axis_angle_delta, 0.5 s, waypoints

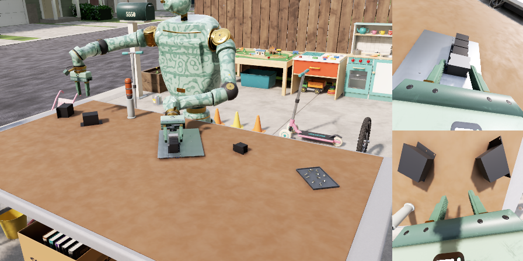R 540 -380 131, 0 0 -100, 13 -99 0, 50. L 629 287 31, 70 51 -50, 60 -80 1, 56. Base. Camera 1814 1188 662, -78 -51 -37, -54 84 -3

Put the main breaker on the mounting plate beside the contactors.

right position: 0.0 0.0 0.0
left position: -0.6 -0.4 0.6; rotation: -0.92 -0.40 0.05 0.1
base: 0.0 0.0 0.0
